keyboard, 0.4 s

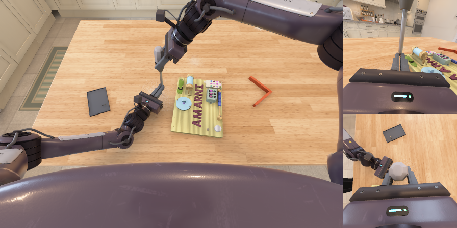R -48 423 443, -60 80 0, 0 0 100, 34. L -47 570 438, 50 0 86, 86 0 -50, 3. Base. Head 0 62. Camera 647, 0 89 47, 100 0 0

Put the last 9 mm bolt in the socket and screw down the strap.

R> d1 r6 x34 L> r1 z3
